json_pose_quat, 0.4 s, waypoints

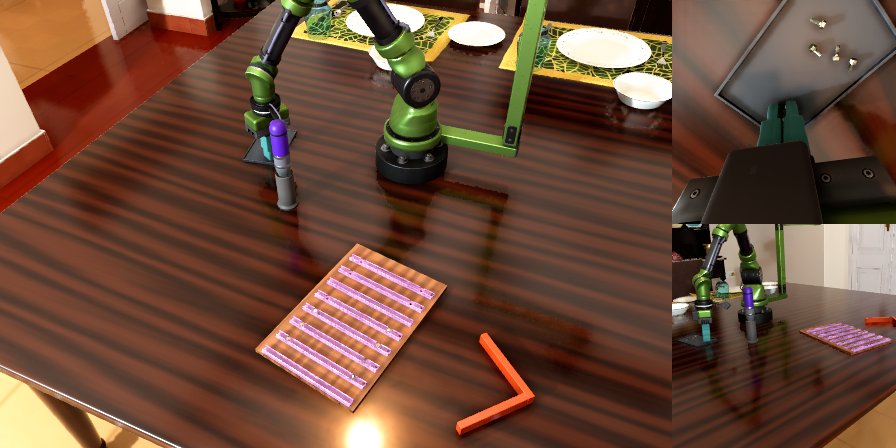R 101 -326 16, -2 -4 -100, -89 46 0, 6. Camera 1064 321 819, -66 -33 -68, -41 91 -4
{"arm": {"position": [0.101, -0.326, 0.016], "rotation": [0.022, 0.519, -0.854, 0.013], "gripper": 0.006}}

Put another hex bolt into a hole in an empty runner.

{"arm": {"position": [0.088, -0.350, 0.016], "rotation": [0.026, 0.518, -0.855, 0.014], "gripper": 0.004}}
